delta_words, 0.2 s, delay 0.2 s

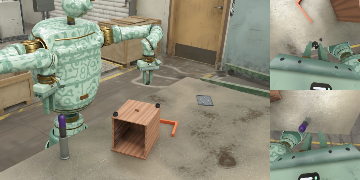R -331 541 1024, 0 100 -1, -38 -1 -92, 24. L 84 580 1451, 0 100 0, -94 0 -34, 21. Base. Camera 809, 1 40 92, 100 -3 0

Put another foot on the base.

R right 0 tipaway 0 L left 43 up 9 near 86 tipnear 1 ccw 29 close 21 B500500500
